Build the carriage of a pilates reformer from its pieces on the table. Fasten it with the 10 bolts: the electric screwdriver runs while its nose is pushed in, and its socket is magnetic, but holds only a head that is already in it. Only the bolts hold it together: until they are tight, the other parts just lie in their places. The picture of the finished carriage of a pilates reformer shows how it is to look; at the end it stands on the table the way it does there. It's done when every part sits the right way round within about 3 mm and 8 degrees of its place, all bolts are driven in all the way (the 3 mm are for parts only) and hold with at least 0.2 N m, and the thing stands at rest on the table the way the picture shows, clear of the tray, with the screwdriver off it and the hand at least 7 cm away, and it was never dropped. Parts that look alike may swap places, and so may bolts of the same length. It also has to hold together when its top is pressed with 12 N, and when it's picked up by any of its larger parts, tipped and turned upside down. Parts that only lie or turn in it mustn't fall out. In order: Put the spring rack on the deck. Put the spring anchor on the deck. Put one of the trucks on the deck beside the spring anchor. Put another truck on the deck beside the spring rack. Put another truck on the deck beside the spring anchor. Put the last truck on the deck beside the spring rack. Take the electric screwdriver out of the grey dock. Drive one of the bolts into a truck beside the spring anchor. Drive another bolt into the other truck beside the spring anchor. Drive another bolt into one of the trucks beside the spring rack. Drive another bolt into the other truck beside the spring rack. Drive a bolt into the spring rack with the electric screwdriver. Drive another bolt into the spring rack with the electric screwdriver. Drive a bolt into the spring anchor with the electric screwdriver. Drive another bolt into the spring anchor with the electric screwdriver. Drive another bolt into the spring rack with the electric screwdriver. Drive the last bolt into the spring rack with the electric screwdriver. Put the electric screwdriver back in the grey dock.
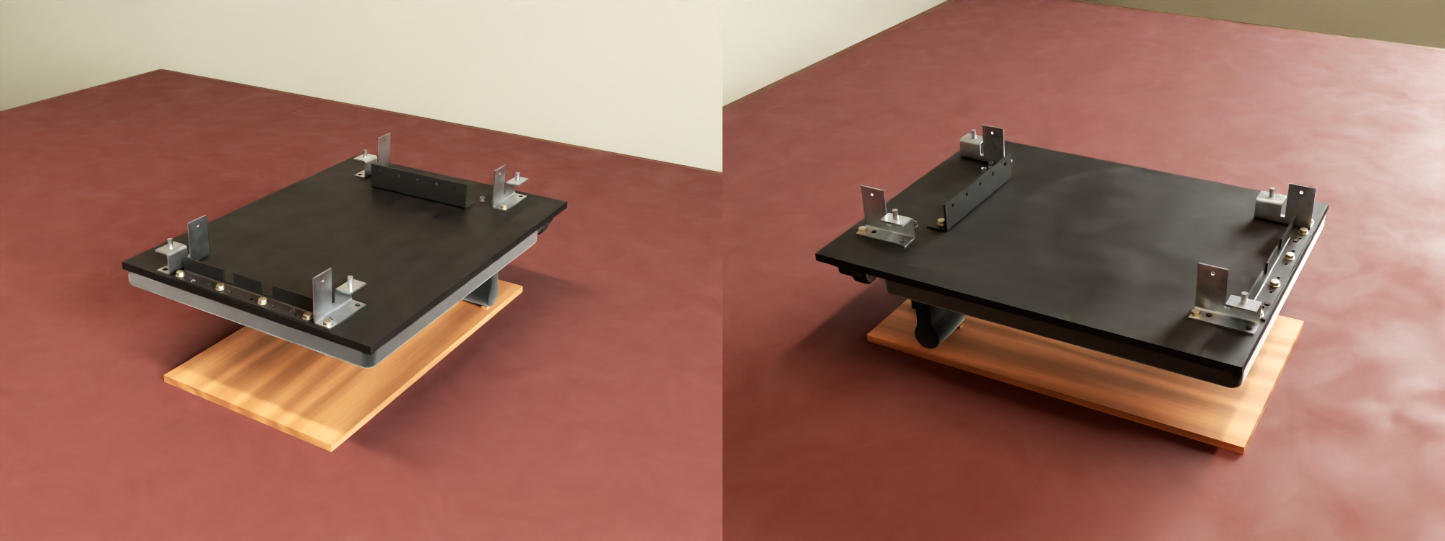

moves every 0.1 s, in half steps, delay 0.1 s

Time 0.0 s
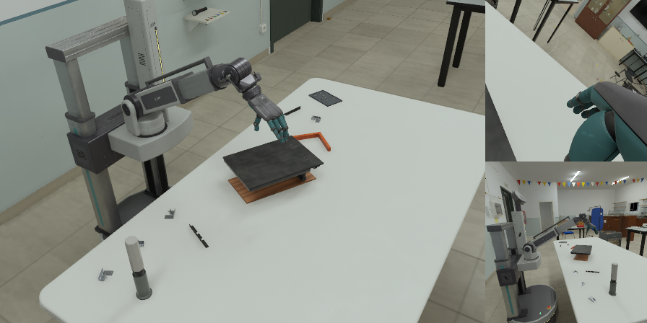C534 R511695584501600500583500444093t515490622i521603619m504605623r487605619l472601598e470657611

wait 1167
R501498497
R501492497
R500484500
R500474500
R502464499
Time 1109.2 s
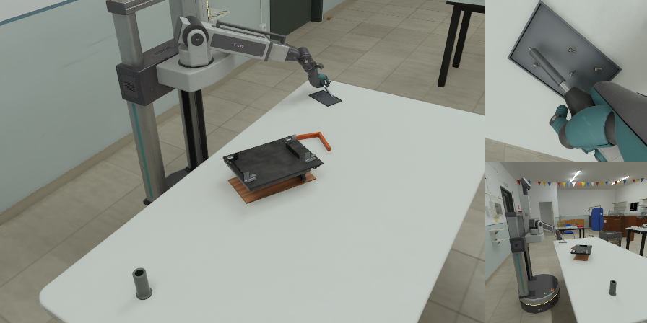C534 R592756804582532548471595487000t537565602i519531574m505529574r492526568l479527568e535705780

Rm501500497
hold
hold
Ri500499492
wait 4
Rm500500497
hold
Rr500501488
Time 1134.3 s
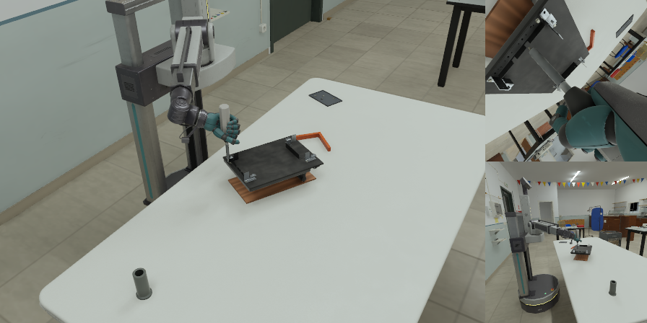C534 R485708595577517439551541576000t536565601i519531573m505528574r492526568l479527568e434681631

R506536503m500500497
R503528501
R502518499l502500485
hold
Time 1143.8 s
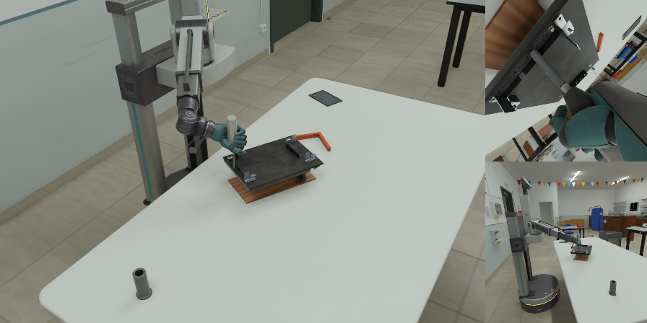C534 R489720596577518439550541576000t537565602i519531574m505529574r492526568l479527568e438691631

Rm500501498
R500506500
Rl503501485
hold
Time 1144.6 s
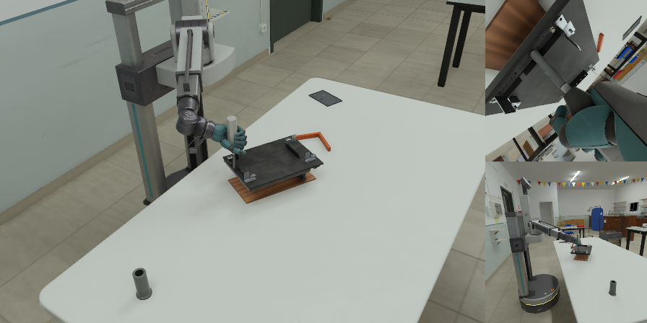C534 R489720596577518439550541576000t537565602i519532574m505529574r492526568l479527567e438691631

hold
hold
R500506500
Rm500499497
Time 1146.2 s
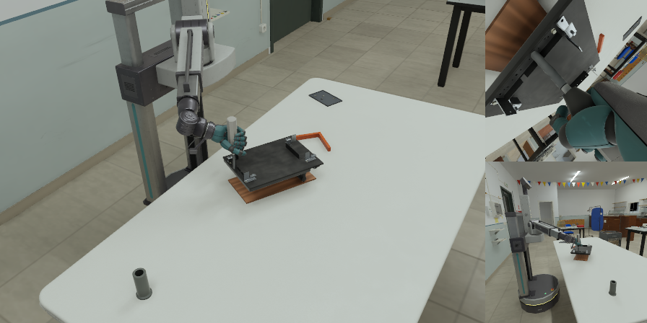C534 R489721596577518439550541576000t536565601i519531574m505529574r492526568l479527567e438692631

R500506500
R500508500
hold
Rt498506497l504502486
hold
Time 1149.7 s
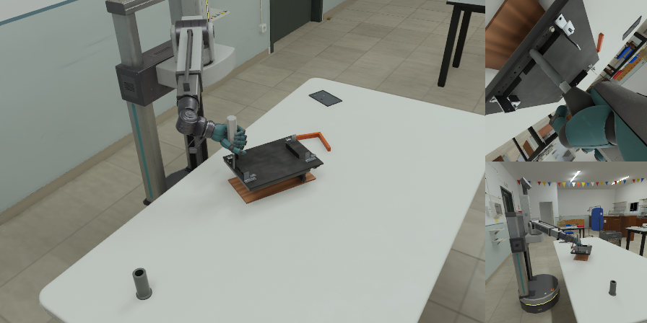C534 R489720596577518439550541576000t537565602i519532573m506529574r492526568l479527568e438691631

R500486500
R499484498i500499492
R499480498
R497474499m500500497
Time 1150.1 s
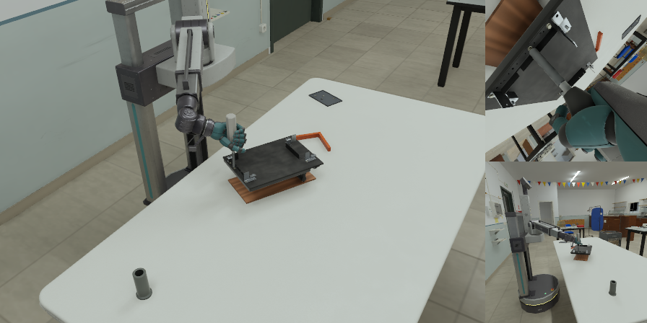C534 R489717596577517439551541576000t537565602i519532573m506529574r492526568l479527568e437689631

R494460497
R485452495t497506496
R467464491
R455480487
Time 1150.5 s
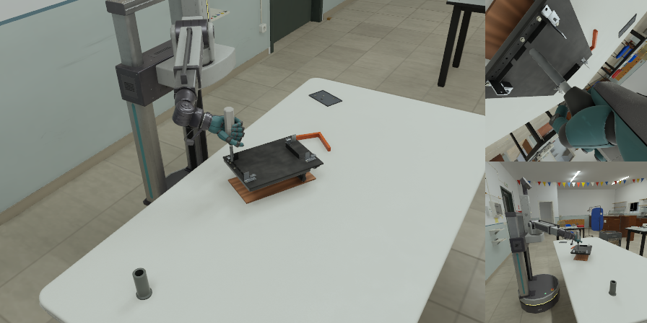C534 R487710595577518439550542576000t537565602i519532573m506529574r492526568l479527568e436682631

R460492486
R474496492
R488498495
hold
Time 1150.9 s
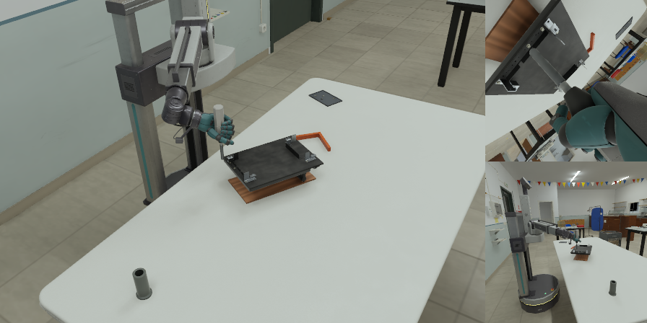C534 R479707593577517439550541576000t536566601i519532573m506529574r492526568l479527568e429680629

hold
hold
Rr500501490
Rt498505497
hold
hold
hold
Rt497505498
hold
Ri501498492
hold
hold
hold
hold
hold
hold
Rr501501490
hold
Ri500498492
hold
Rt498505496
Rr500501490
Rm500500496
hold
hold
hold
Rt498505498
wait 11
Rt497506497
hold
hold
hold
Ri501499492
hold
hold
hold
Rt498506496m500499497r500501490
hold
hold
hold
hold
hold
hold
Ri500499492
Rm500500496
hold
hold
hold
hold
Rl504501485
hold
Rt497506497
hold
hold
hold
hold
hold
hold
Ri501498492l503501485
hold
Rm500500497
hold
hold
hold
hold
hold
Rt498506496
hold
hold
hold
Ri500498492
Rm501501497
hold
hold
hold
hold
Rm500500496
hold
hold
hold
hold
Rm499499496
hold
Ri500499492
Rt497506497l503501486
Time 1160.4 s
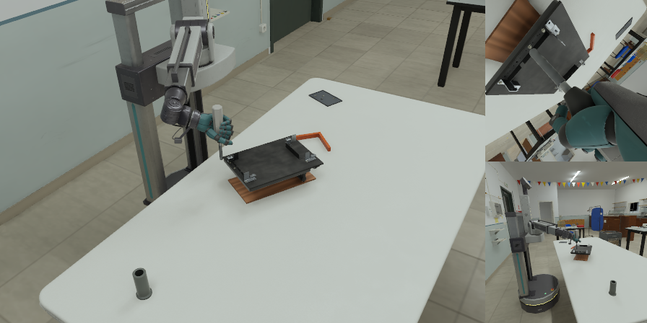C534 R478707593577517439550541576000t537565601i519532573m506529574r492526568l479527568e428680629

hold
Rm500500497
hold
hold
hold
Rm501500497
hold
hold
Ri501498493
hold
hold
hold
hold
Rm500499496
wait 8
Ri500499492
Rm499500496
hold
Rt498506496
hold
Ri501499492
Rm500500497
hold
Rm501500497
hold
Rl503501485
Rr501500490l502501486
hold
hold
Rl503501486
Rm500500496
hold
hold
hold
hold
Rr500501491
Rl503501485
hold
R503498501
R510498506498498504500
R520498511493492504500
R534498519488486507500
R547498526484484509500i500498493
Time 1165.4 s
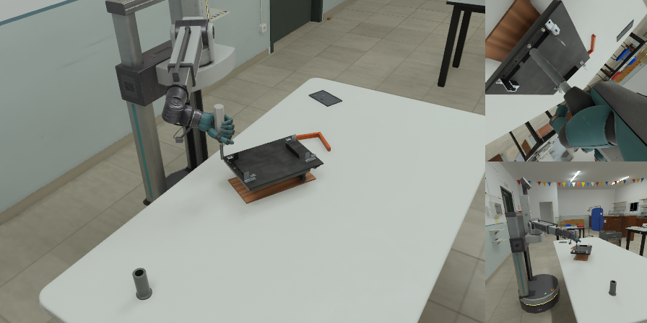C534 R480707594579516440548544576000t537565601i519532573m506529574r492526568l479527568e430680629

R557498531479480512500m499500496l504501485
R564496535476476511500
R565498536475474512500
R564500539475472512500
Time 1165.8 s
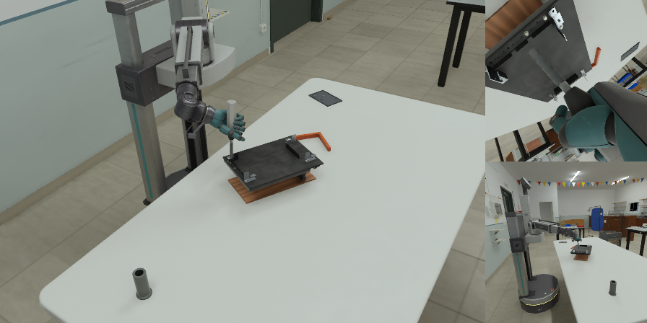C534 R492706601585513450534558574000t537565601i519531574m505529574r492526568l480527568e440678632

R559504542476472511500
R556506544476472511500
R553508543475472510500m500500497
R553508543477472509500
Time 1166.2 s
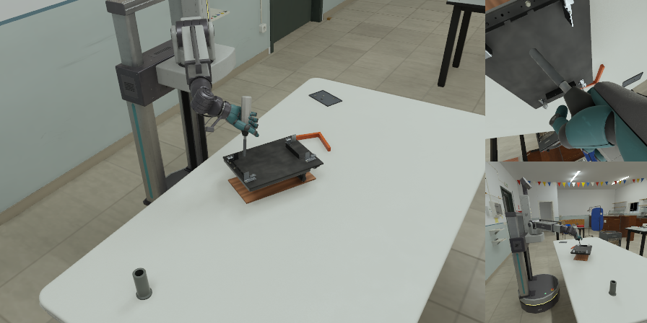C534 R505707610593512465515574566000t537565601i519531574m505529574r492526568l480527568e452676637

R550510543478472510500m501500497l503501485
R548510544478472510500
R547510545477470509500
R547512545477470509500r500501491
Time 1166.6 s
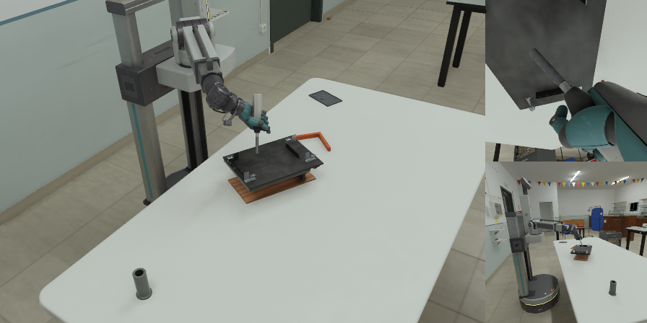C534 R515710620598513483498585553000t537565601i519531574m506529574r492526568l479527568e462676642

R544514544479470508500
R539514544479470508500i500499492m500500496
R537514543479470508500
R537514543479468508500
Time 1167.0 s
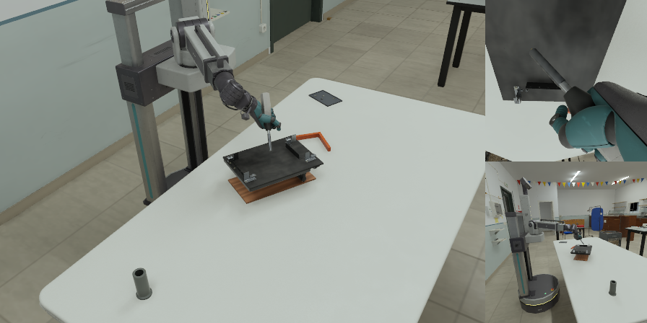C534 R525713631599516502485592535000t537565601i519531574m506529574r492526568l479527568e471676647

R535514544479468508500t497506497
R534514543478468506500
R531516542480468505500
R530516540481468507500
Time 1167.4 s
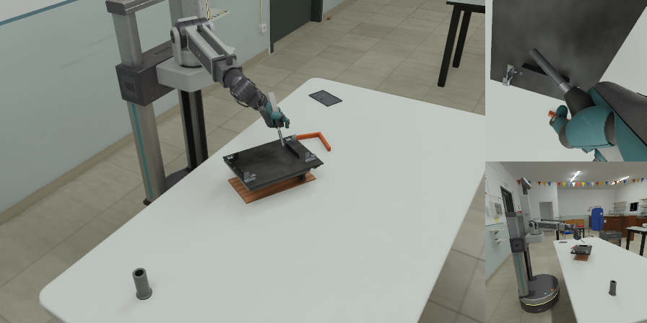C534 R532716641595521522476596515000t536565602i519532573m506529574r492526568l479527568e480676652

R528516541481468507500i501498492
R527514540480468505500
R527514540481468504500l503501485
R526514538482468506500
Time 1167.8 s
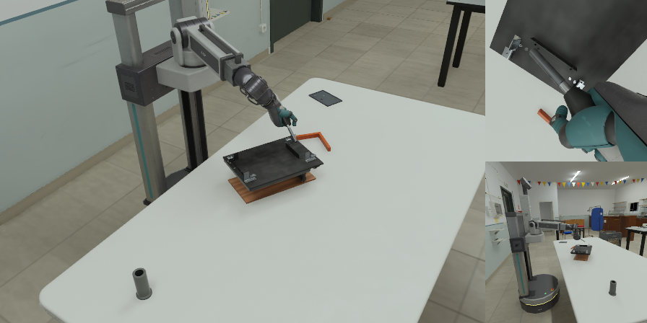C534 R538720651587528540472596494000t536565602i519531573m506529574r492526568l479527568e488677658

R524514537482468506500r500502491
R524514537481466504500
R521516536481466504500
R521516536481466504500m500499496
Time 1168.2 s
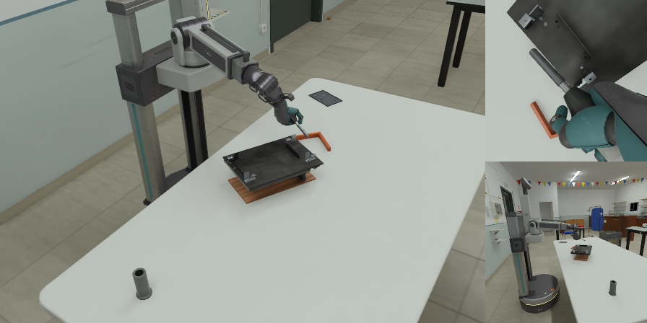C534 R543724660575536555474593474000t536565602i519531573m506529574r492526568l479527568e496678663

R522514534481468504500
R521514532481468504500
R518514531483466503500r500501490
R518512531484466505500
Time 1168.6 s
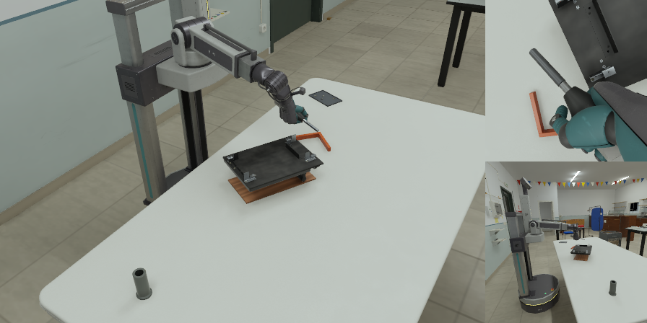C534 R547728668560546566481588456000t536565602i519531573m505529574r492527568l479527568e503678668

R518512531484466505500
R517512529483466503500
R516512528483466503500
R519512528483464503500t498506497r500500490
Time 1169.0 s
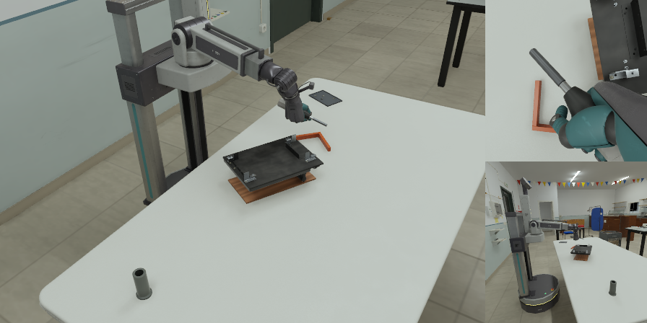C534 R550731675541555573493582443000t536565602i519531573m505529574r491526568l479527568e511679673

R518512527483464503500
R517510525483466503500
R517510525486466504500t498506496
R519510526486466504500
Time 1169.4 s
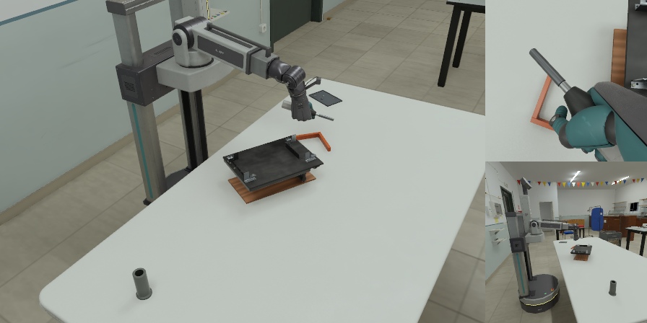C534 R553735681520564574508574434000t536565602i519531573m505529574r491526568l479527568e518680679

R518508524485466502500m500500497
R518508524485464502500
R518508524486464504500
R518508524486466504500
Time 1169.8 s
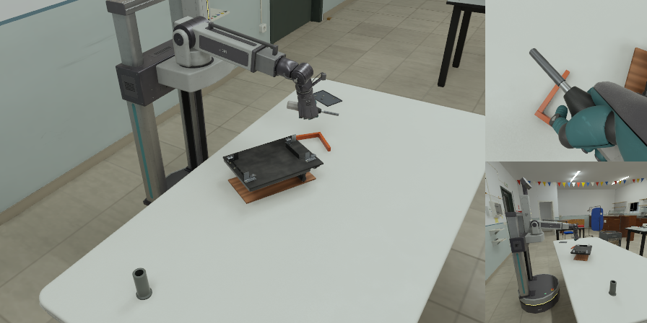C534 R556737687500572570525567431000t537565602i519531573m505529574r491526568l479527568e525680685

R518506524485466502500r501501490
R517506522485464502500
R519506521486464504500
R522506522488464503500
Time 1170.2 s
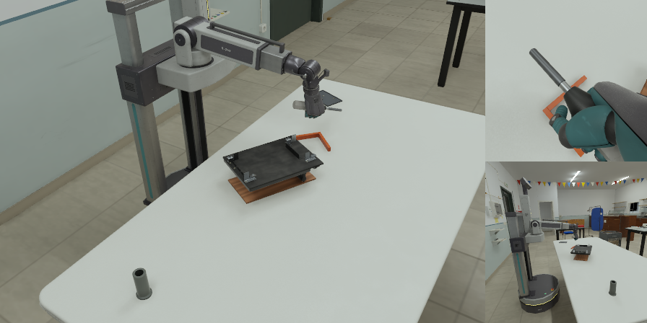C534 R559740692482578560542561433000t537565602i519531573m505529574r492526568l479527568e532681692

R522506522488466503500
R520504523488464503500
R521504525488464503500
R523502524488464503500
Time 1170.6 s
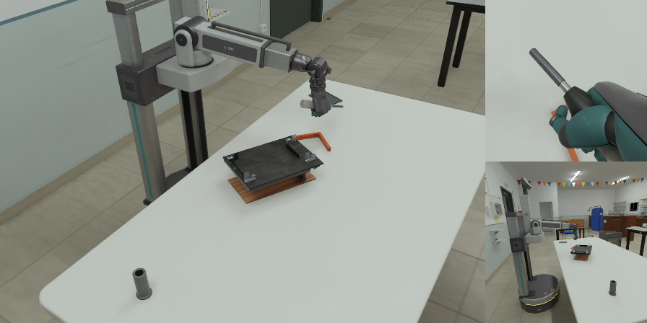C534 R563741697466582545558556441000t537565602i519531573m505529574r492526568l479527568e539681698

R525502523487466505500
R525502523487466505500
R526502524488464503500r500500491
R524502525488464503500
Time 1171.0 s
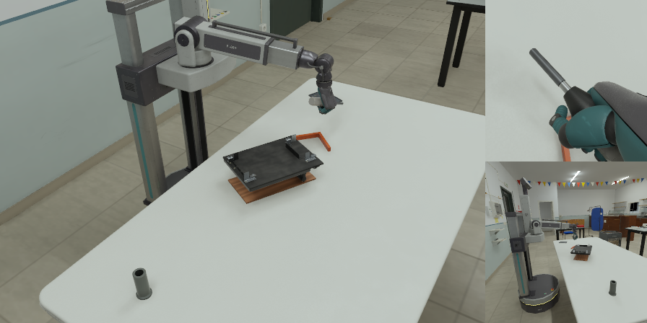C534 R568743701453584527570554453000t537565602i519531573m505529574r492526568l479527568e547682707

R525500527489464504500
R526500529489464504500
R528500528489464504500m501500496
R529500530489464504500
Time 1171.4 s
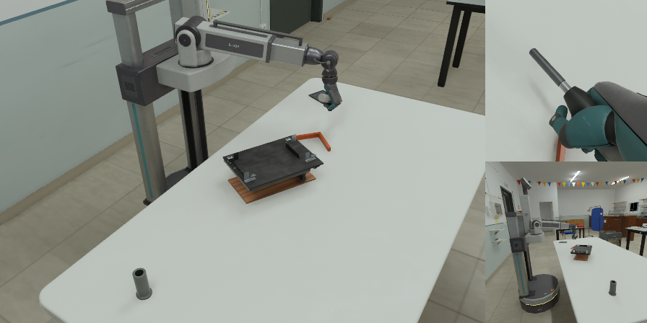C534 R573743707446584506579553469000t537565602i519531573m505529574r492526568l479527568e553683716

R530500531489464504500
R530500531489466504500
R528500532489466504500m500500496
R529498534489464504500
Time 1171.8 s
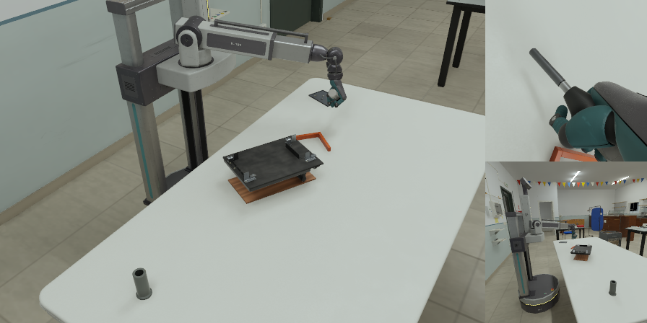C534 R579744713444581484583554486000t537565602i519531573m506529574r492526568l479527568e560684726

R528498537490464506500
R529498539490466506500
R530500540489466504500t497506497
R530500540489464504500i500499493
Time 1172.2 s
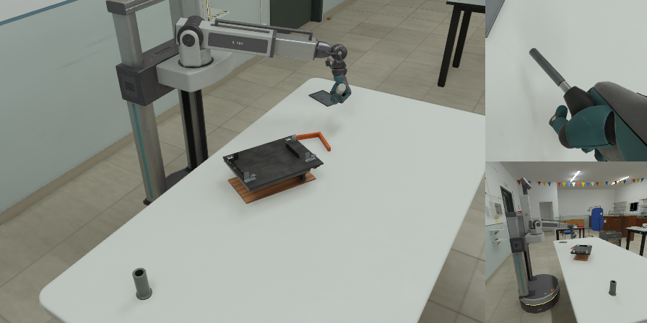C534 R585744720447576463582558503000t537565602i519531573m506529574r492526568l479527568e565685737

R529500543488464507500
R530500545488466507500m500500496
R530500547490466506500
R528500548490464506500
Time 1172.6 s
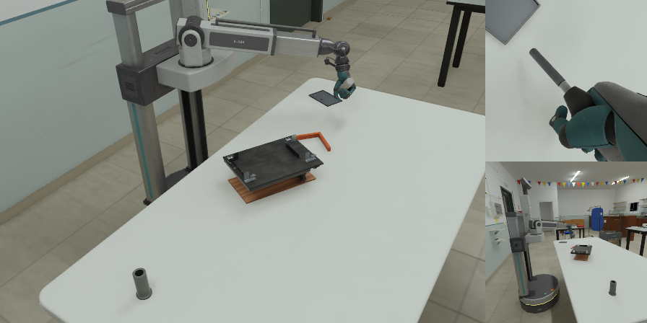C534 R592744729456569443576563518000t536565602i519532574m506529574r492526568l479527568e570687749

R526500549488464507500
R527502551488466507500
R527504554488466507500
R523504551488468507500
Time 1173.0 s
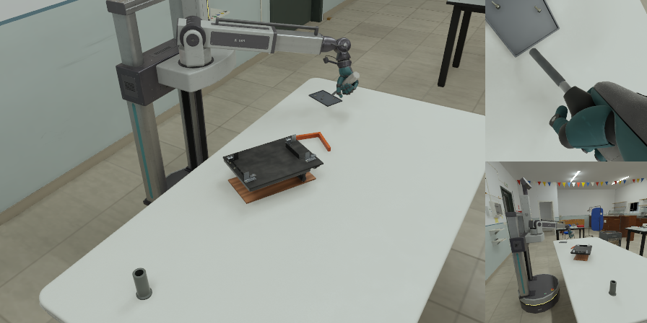C534 R599745739469561427566569530000t536565602i519532574m506529574r492526568l479527568e574689762

R515500533494480506500
R504498511m499500496
hold
hold
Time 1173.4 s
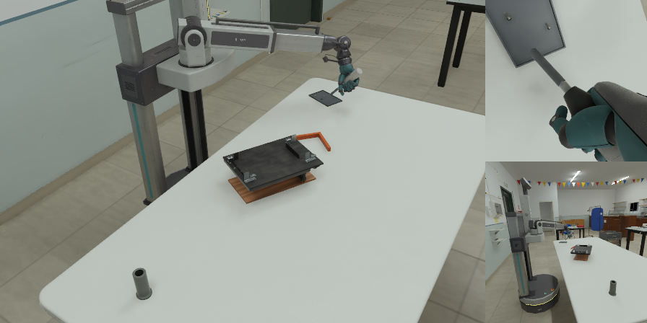C534 R602745746479555419557574535000t536565602i519532574m505529574r492526568l479527568e576691771

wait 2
Rt498506496m500500497
Ri501498493
R504498507498494501500m501500496
R513500530493482504500
